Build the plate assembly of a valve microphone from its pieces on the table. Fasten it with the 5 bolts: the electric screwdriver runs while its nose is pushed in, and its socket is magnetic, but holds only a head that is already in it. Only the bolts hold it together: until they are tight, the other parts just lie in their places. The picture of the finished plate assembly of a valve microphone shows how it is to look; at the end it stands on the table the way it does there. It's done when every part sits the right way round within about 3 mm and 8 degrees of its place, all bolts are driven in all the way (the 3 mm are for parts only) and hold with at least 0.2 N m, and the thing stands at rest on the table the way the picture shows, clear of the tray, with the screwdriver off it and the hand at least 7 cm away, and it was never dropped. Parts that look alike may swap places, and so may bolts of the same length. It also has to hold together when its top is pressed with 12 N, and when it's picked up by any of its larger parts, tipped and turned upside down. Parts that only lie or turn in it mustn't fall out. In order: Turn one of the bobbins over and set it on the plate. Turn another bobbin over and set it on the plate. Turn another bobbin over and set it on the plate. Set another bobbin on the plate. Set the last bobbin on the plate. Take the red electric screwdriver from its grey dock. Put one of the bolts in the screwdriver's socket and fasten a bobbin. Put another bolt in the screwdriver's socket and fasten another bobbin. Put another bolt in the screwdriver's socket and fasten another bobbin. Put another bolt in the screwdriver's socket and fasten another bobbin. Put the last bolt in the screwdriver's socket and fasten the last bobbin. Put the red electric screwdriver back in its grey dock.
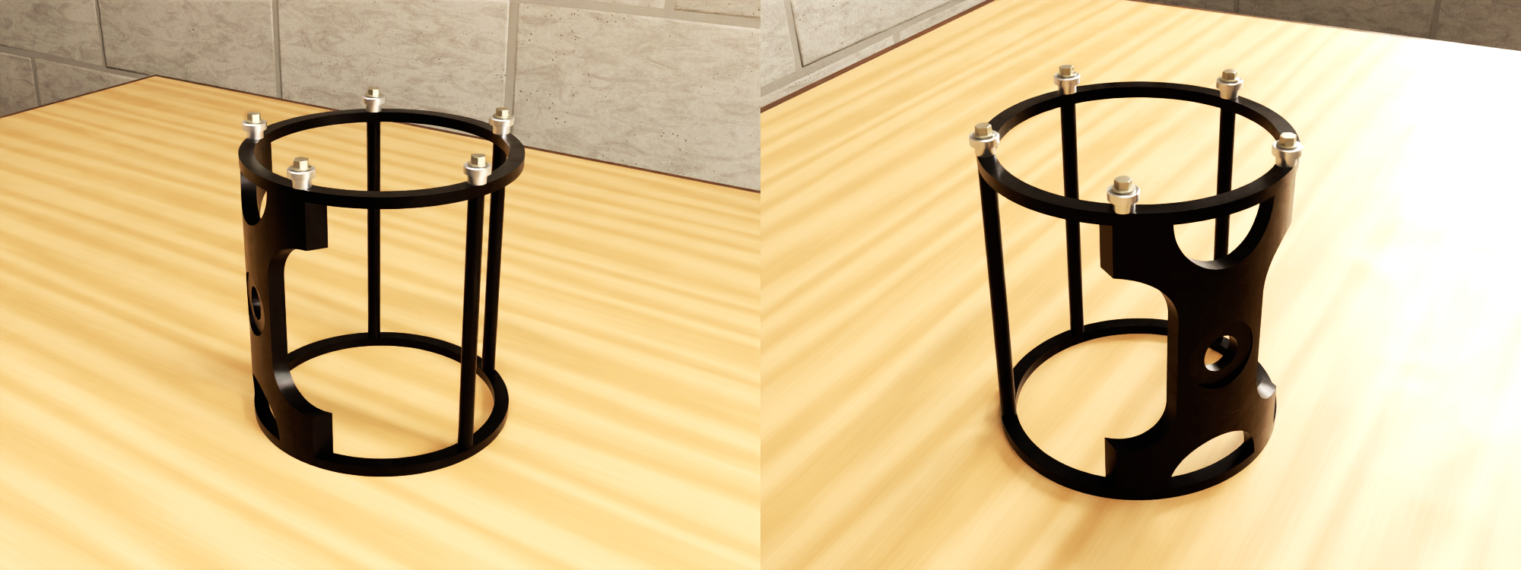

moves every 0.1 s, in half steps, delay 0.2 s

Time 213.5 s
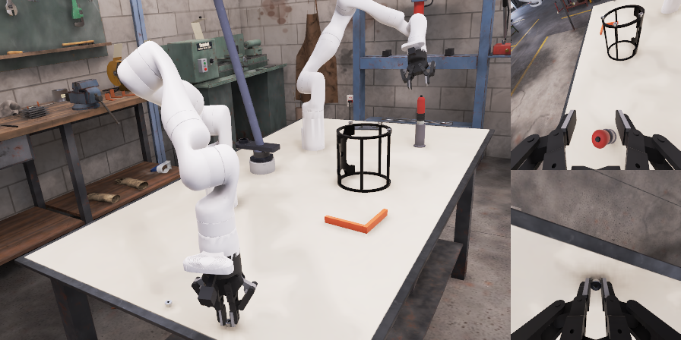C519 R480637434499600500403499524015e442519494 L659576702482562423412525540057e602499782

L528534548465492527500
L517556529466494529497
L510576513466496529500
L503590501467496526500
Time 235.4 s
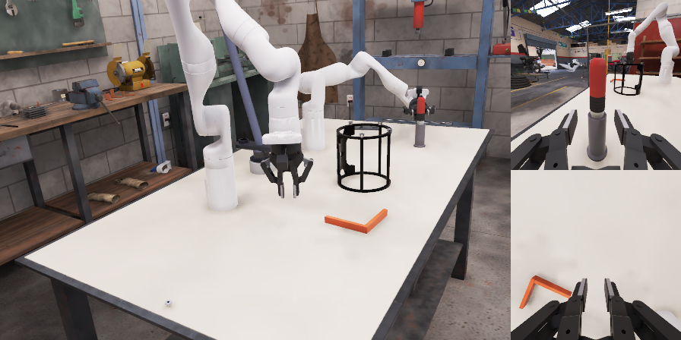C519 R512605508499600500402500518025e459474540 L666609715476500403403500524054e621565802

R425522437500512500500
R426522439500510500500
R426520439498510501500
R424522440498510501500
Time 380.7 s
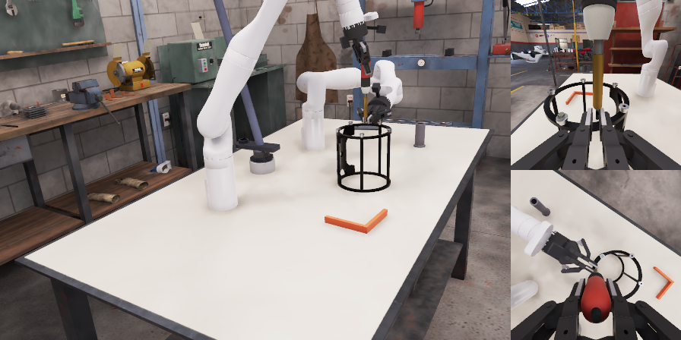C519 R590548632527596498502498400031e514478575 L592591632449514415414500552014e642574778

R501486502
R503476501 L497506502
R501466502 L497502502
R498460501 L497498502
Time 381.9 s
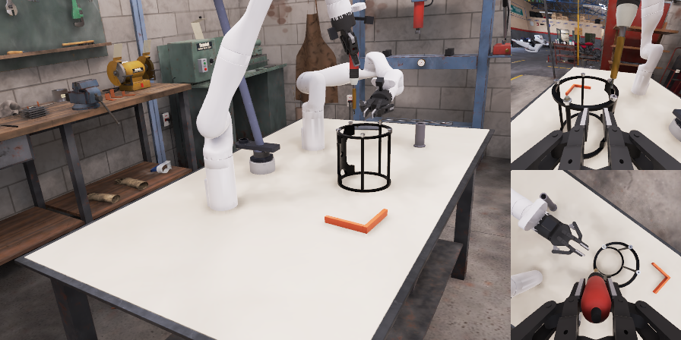C519 R579542633528596501506499400031e502473574 L597589648450523416413483547018e630559793

L509528599556480541500
R499502498 L510528598558476540500
L512524597557472539500
L513522599556468537500
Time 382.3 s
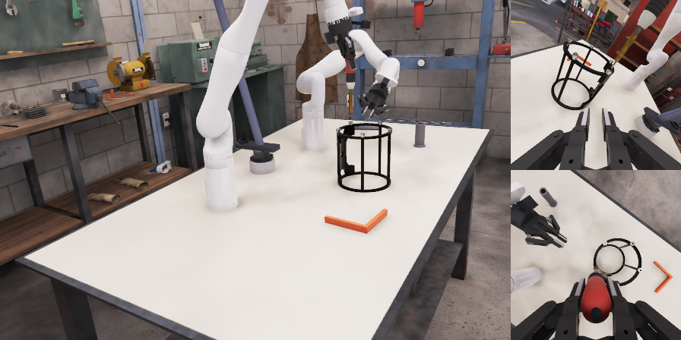C519 R578543633527596501507499400031e502473573 L600594669453542422419444519018e612532800

L513522599556466537500
L514524600555464535500
L515526602553460532500
L515528602552458530500
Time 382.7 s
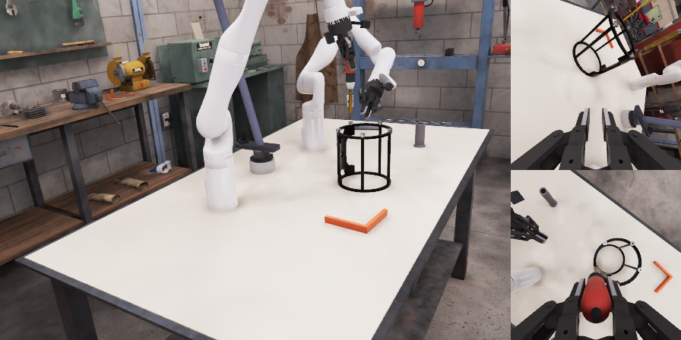C519 R578543633527596501507499400031e502473573 L603599691458559431438426473018e594506795

L515526602551454528500
L512524601550452527500
L512524604549450525500
L514526605548446523500
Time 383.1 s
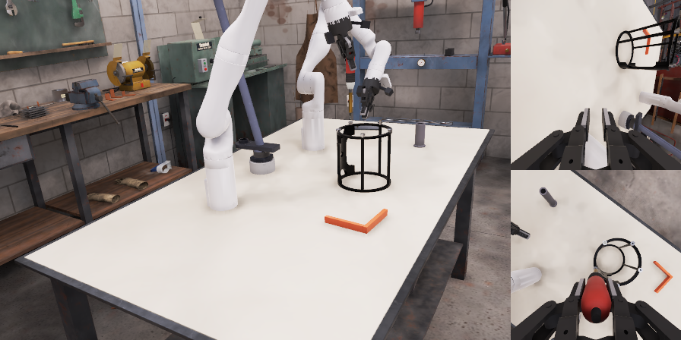C519 R578543633527596501507499400031e502473573 L606605713466574443470434431018e582489783

L513524603546444520500e474460448
L511522602546444515500
L512522604545442513500
L511520602541440511500
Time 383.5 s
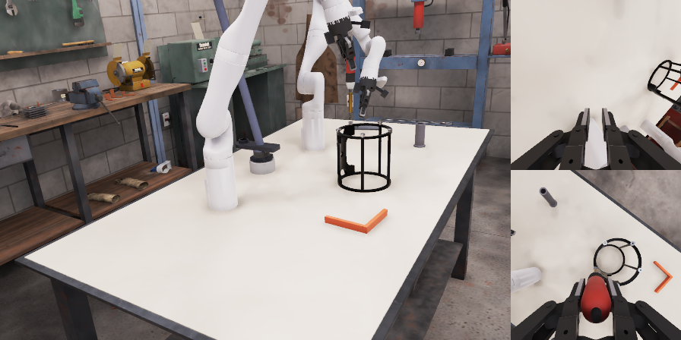C519 R578543633527596501507499400031e502473573 L608610735474587457513459410018e577480772

L512522604539438508500
L512522604538436506500
L512522601536434502500e497490479
L512522601534434499500
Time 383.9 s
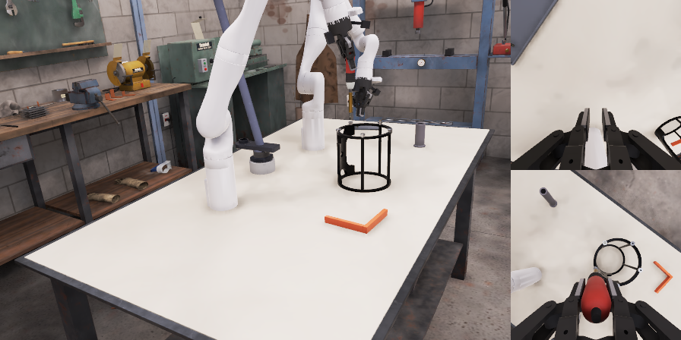C519 R578543633528596501507499400031e502473573 L610614757484595473556486418018e576476764

L512524601533434497500
L513524599529436495500
L511528584526446492500
L507532565519458493500
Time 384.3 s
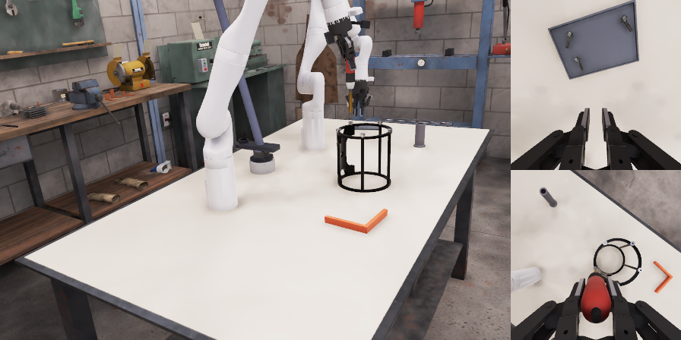C519 R578543633528596501507499400031e502473573 L613619779495599490589500453018e577476763

L506536538512474497500
L503534521508488498500
L503528505
L501518502
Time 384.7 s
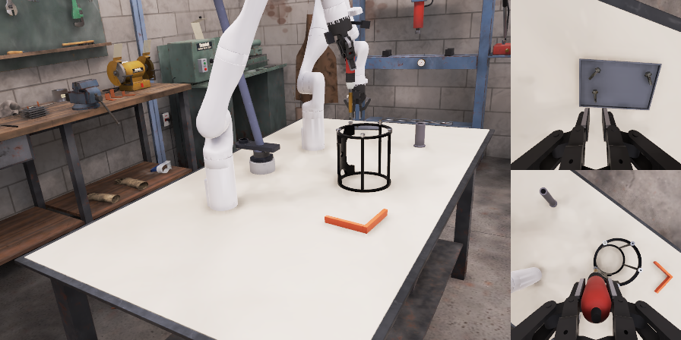C519 R578543633528596501507499400031e502473573 L614626788499600498596500474018e582479765

hold
hold
hold
L500500500
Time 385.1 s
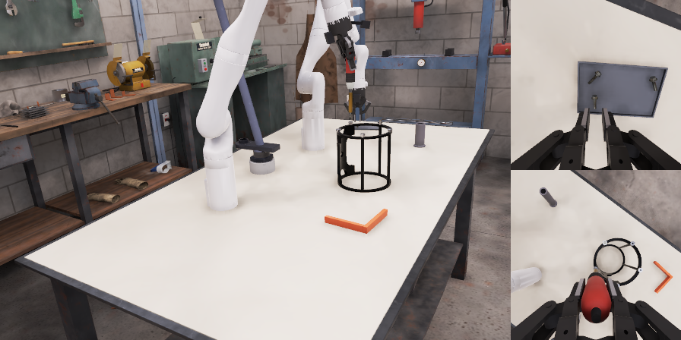C519 R578543633527596501507499400031e502473573 L614629789500600499596500474018e584480766

hold
hold
hold
hold
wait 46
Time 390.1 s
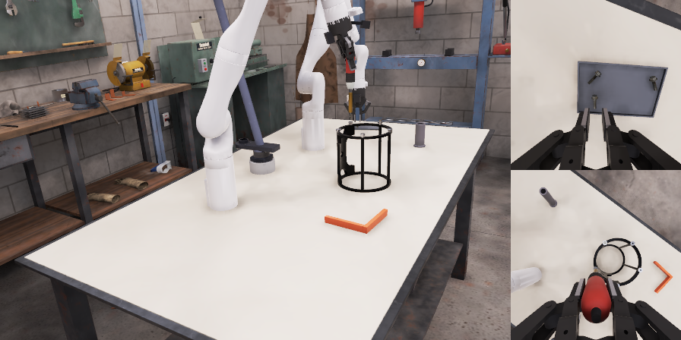C519 R578543633527596501507499400031e502473573 L614629789500600499596500474018e584480766

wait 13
R500500500
R500504500
R500506500
R500506500
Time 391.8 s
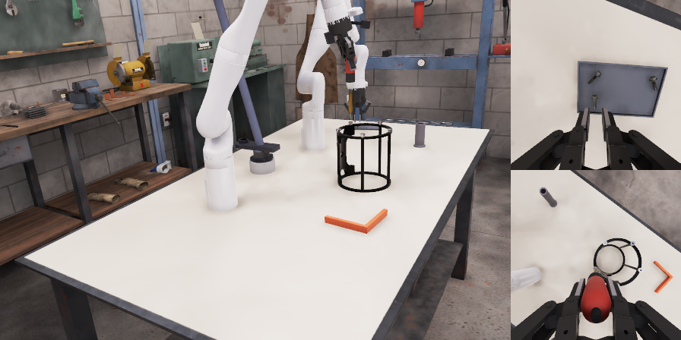C519 R578544633527596501507499400031e502473573 L614629789500600499596500474018e584480766

R500506500
R500506500
R500506500
R500504500
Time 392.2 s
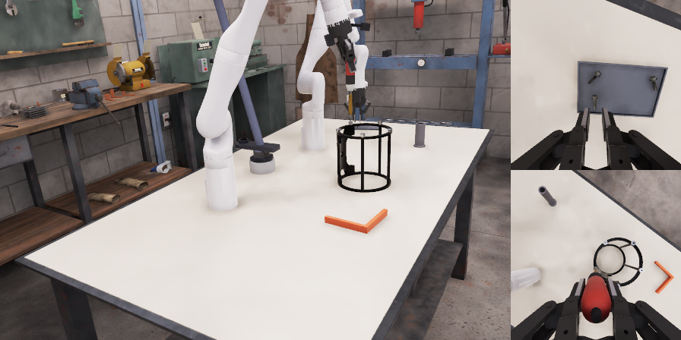C519 R578546633528596501507499400031e502473573 L614629789500600499596500474018e584480766

R500506500
R500506500
R500506500
R500504500
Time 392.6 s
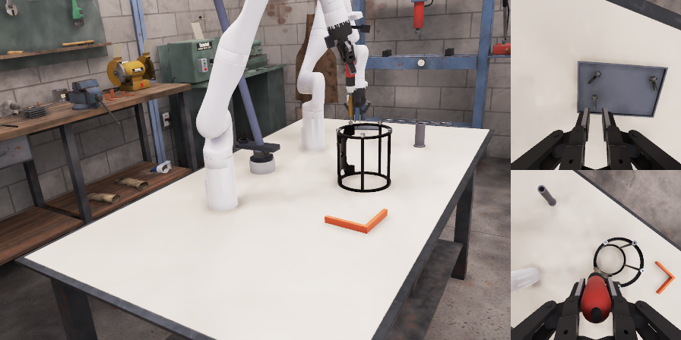C519 R578547633527596501507499400031e502473573 L614629789500600499596500474018e584480766

hold
hold
hold
hold
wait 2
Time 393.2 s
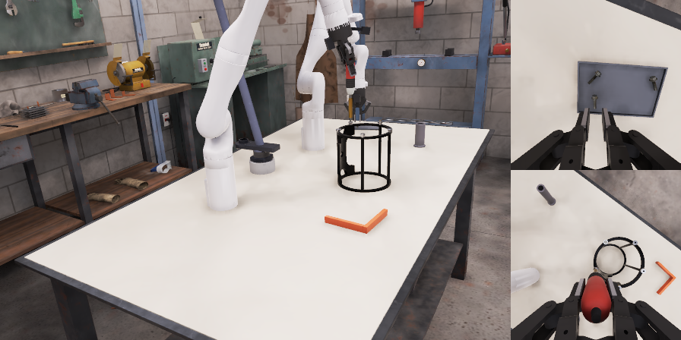C519 R578548633527596501507499400031e502473572 L614629789500600499596500474018e584480766

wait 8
R500502500
R500504500
R499506498
R499506498
R499504498
R500504500
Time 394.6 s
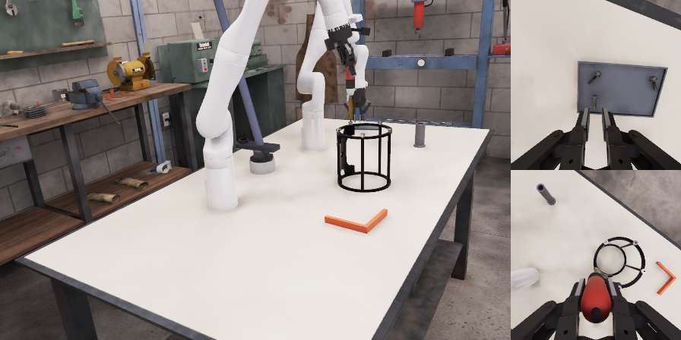C519 R578549633527596501507499400031e502473572 L614629789500600499596500474018e584480766

R500504500
R500506500
R499508498
hold
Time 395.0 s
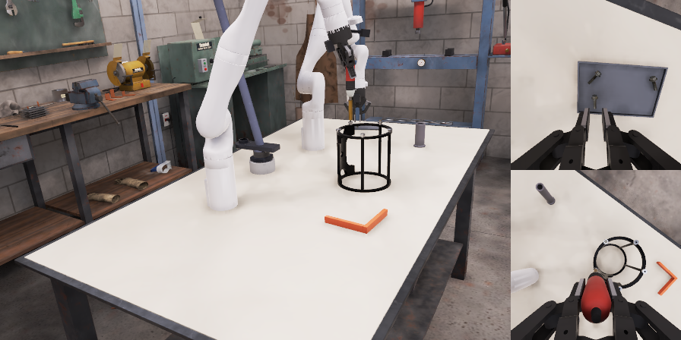C519 R578550633528596501507499400031e502473572 L614629789500600499596500474018e584480766

hold
hold
R500508500
hold
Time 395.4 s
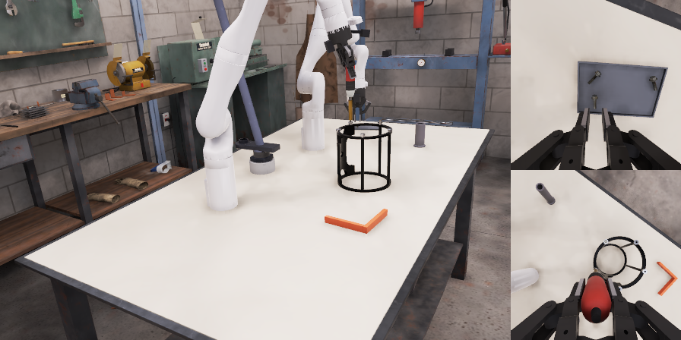C519 R578550633528596501507499400031e502473572 L614629789500600499596500474018e584480766

hold
hold
Re493496508
hold
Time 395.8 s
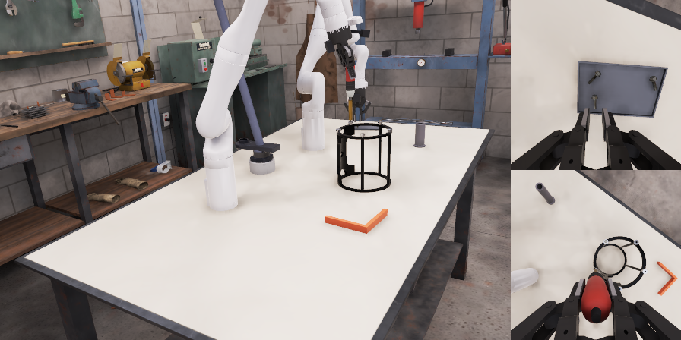C519 R578550633528596501507499400031e502473572 L614629789500600499596500474018e584480766

hold
hold
hold
hold
hold
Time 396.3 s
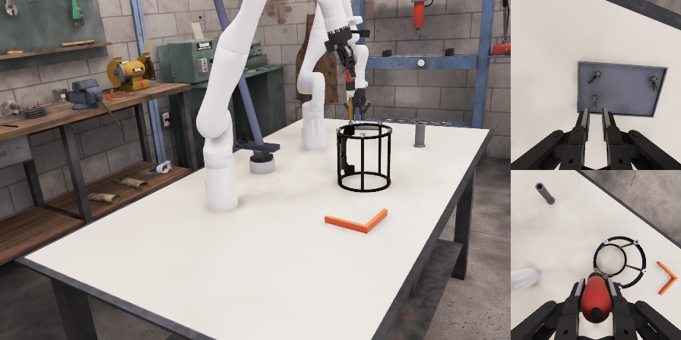C519 R578550633528596501507499400031e501472573 L614629789500600499596500474018e584480766

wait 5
R499510498
R499514498
R499514498
R500516500
hold
R500516500
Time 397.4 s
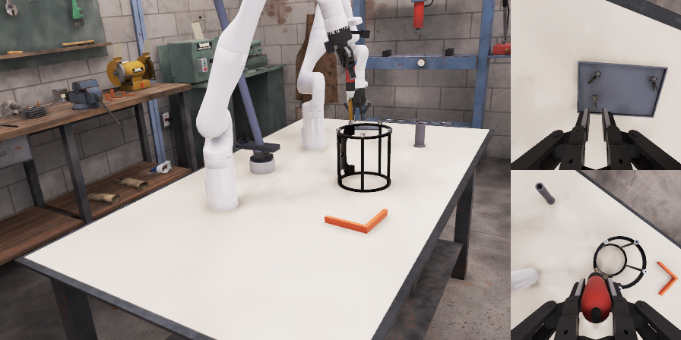C519 R578551633528596501507499400031e501472573 L614629789500600499596500474018e584480766

hold
R499516498
hold
hold
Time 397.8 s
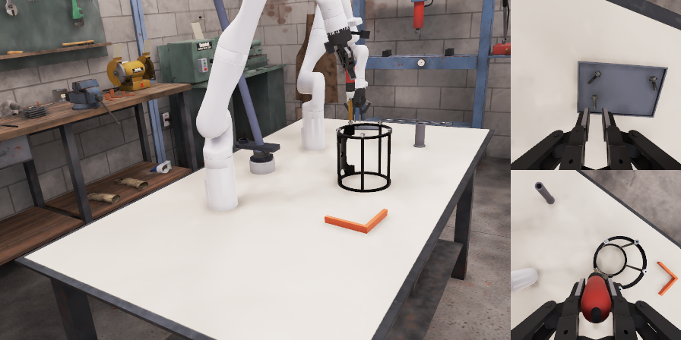C519 R578551633528596501507499400031e501472573 L614629789500600499596500474018e584480766

hold
R500516500
hold
R502518499
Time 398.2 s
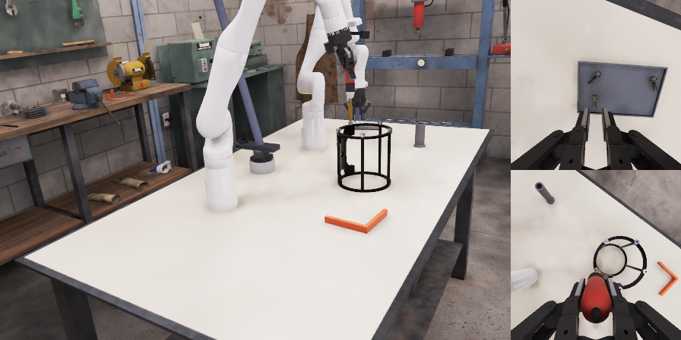C519 R578551633528596501507499400031e501472573 L614629789500600499596500474018e584480766

hold
hold
R499518498
hold
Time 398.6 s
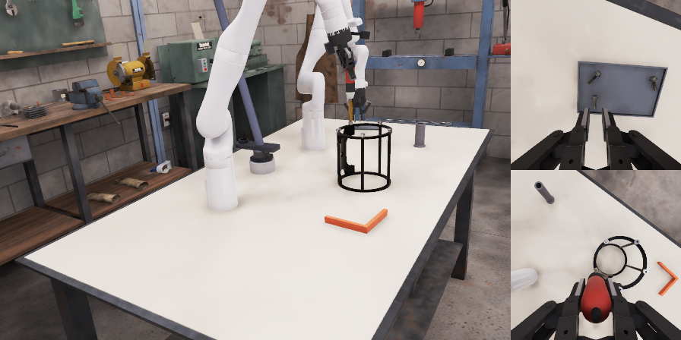C519 R578552633528596501507499400031e501472573 L614629789500600499596500474018e584480766

hold
hold
hold
R499518498
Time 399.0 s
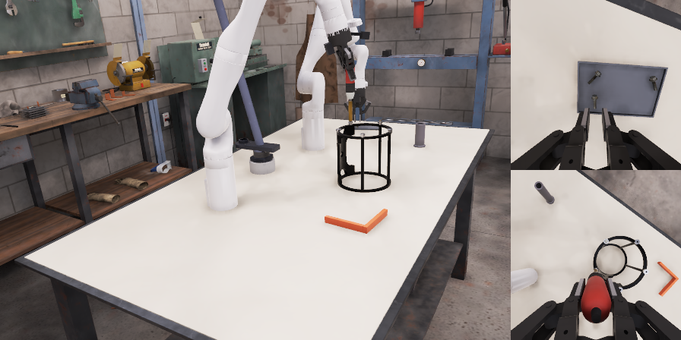C519 R578552633528596501507499400031e501472573 L614629789500600499596500474018e584480766

hold
hold
R502518499
hold
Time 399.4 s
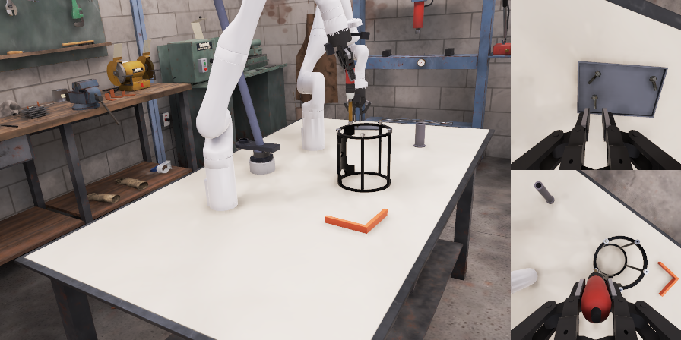C519 R578552633528596501507499400031e501472573 L614629789500600499596500474018e584480766

R499518498
R499518498
hold
hold
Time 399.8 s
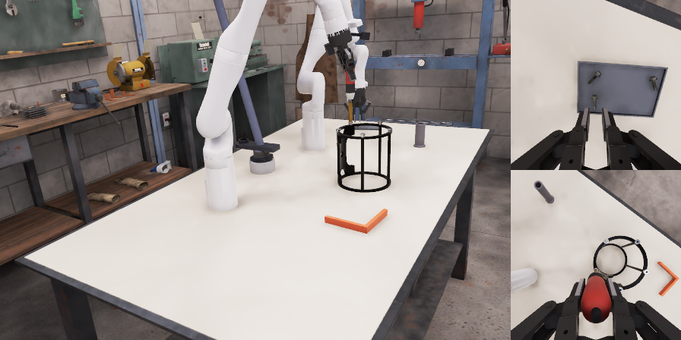C519 R578552633528596501507499400031e501472573 L614629789500600499596500474018e584480766

hold
R499518498
hold
hold
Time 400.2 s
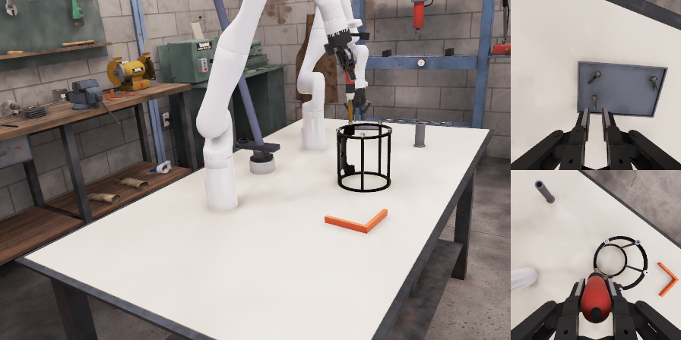C519 R578552633528596501507499400031e501472573 L614629789500600499596500474018e584480766

hold
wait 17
L500502500500498500492
L499510498
L496522498
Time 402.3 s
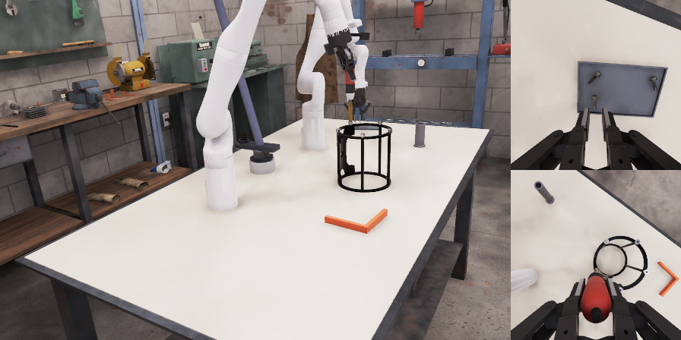C519 R578552633528596501507499400031e501472573 L614629789500600499597500474018e584480766

L497530499
L498530501
L500524500
L499518498
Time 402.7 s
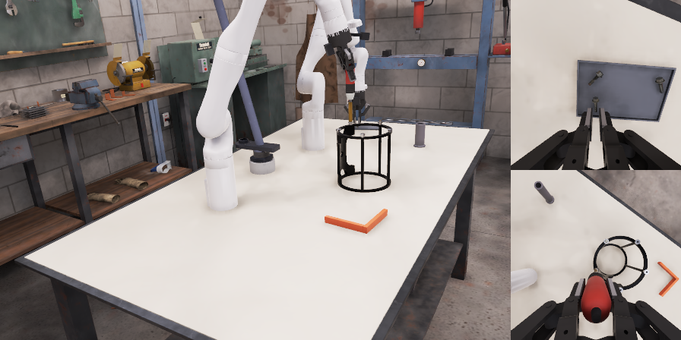C519 R578552633528596501507499400031e501472573 L613634788500600499597500474010e587483770

L499510498
hold
hold
L500500500500500500490
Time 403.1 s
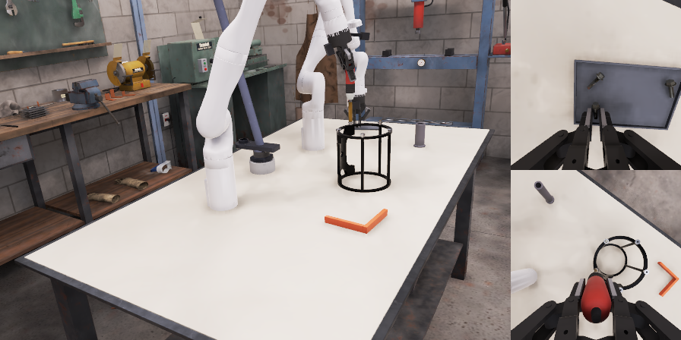C519 R578552633528596501507499400031e501472573 L613637788500600499597500474010e589484771

hold
hold
hold
hold
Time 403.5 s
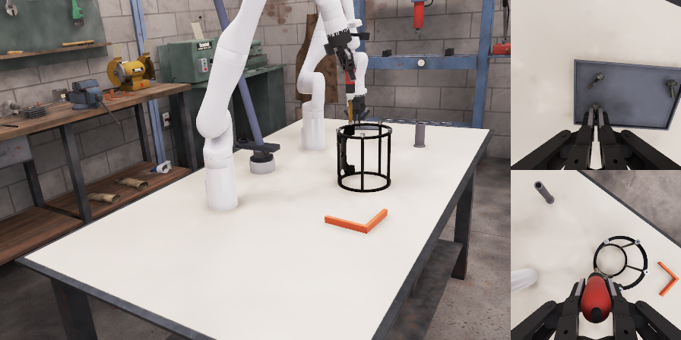C519 R578552633528596501507499400031e501472573 L613637788500600499597500474004e589484771

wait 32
L500496500
L500490500
L501478497500504500500
L499466487500510500500e473480481
L497460471500520500500
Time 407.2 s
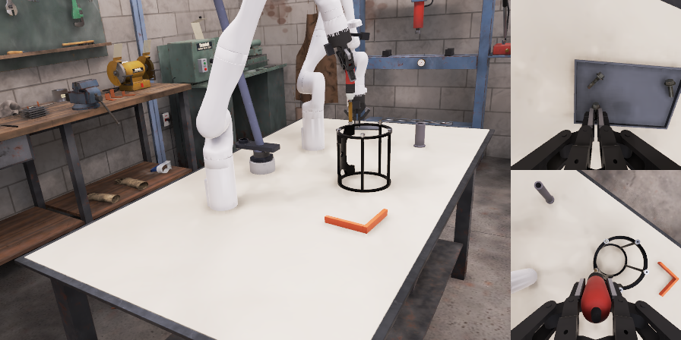C519 R578552633528596501507499400031e501472573 L613635788500600499597500474004e588483770

L493464448500534500500
L491468429500548500500
L489470416500556500500
L488472412500558500500
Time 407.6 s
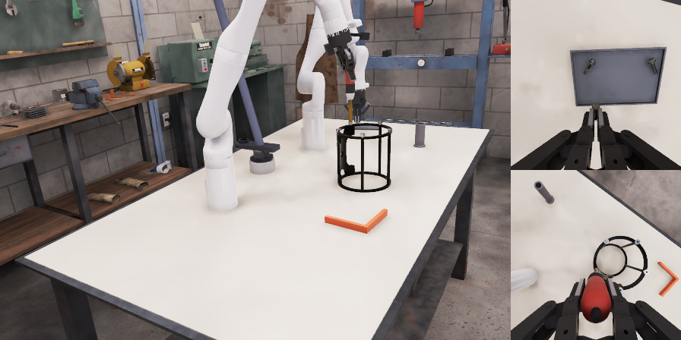C519 R578552633528596501507499400031e501472573 L612627780500600499590500456004e581477761

L489474409498560501500
L489476409498560501500
L490474411498560501500
L490474411498560501500
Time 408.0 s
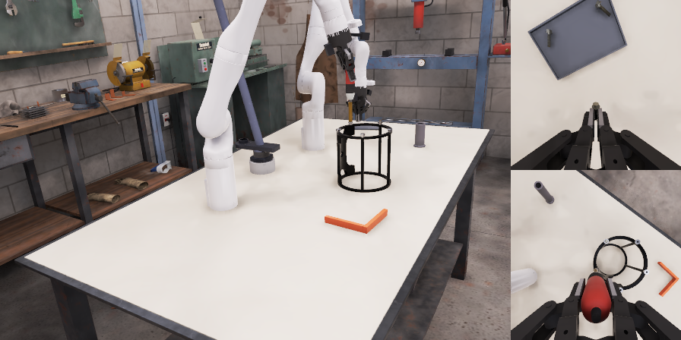C519 R578552633528596501507499400031e501472573 L610621761499600500562501421004e575471750

L488474412494560501500
L488476415488556503500e467492491
L488476424483550503500
L490480430481546507500
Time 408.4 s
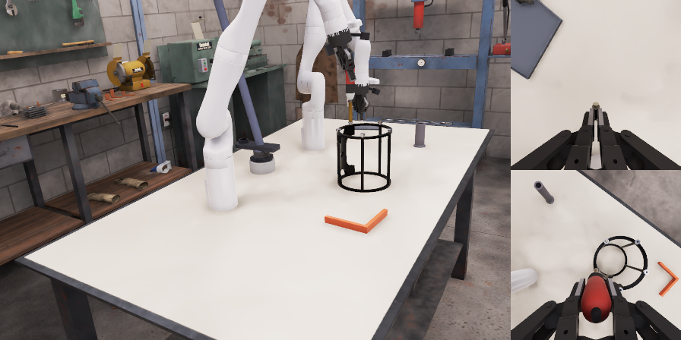C519 R578552633528596501507499400031e501472573 L608616742498600499521500402004e568468742

L491480432476544507500e498506533
L491480432472542507500
L490478430469544506500
L491478420464548505500
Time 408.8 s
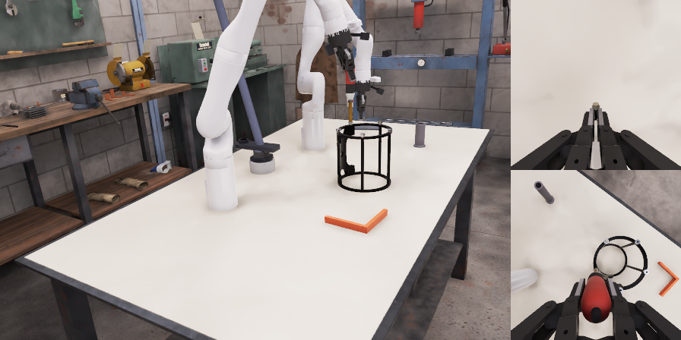C519 R578552633528596501507499400031e501472573 L606611726492599487487486402004e565468746

L490476411456552504500
L490474407453554502500e553550608
L489472405451554498500
L489470405449550495500
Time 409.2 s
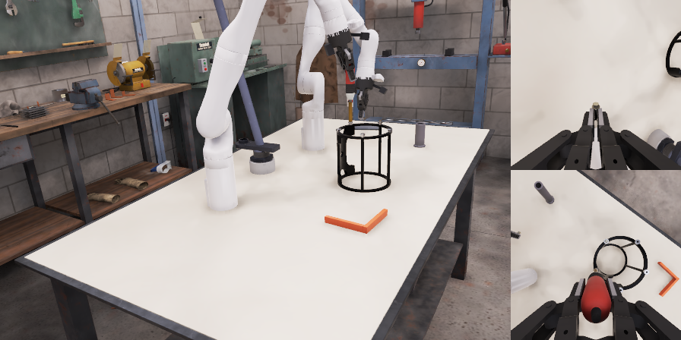C519 R578552633528596501507499400031e501472573 L603606709481592467453462421004e573475761

L487470406447548492500
L487470406445546488500
L487468406443544485500
L486466409442540483500
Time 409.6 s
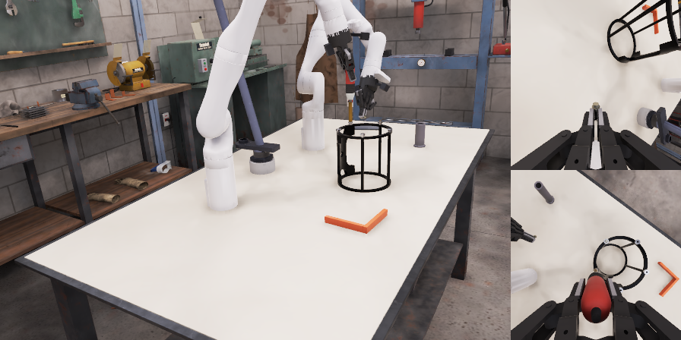C519 R578552633528596501507499400031e501472573 L600600688468577445427443462004e588491781

L487466410442536480500
L487466410440532477500
L487466410438530476500
L490468411437526474500
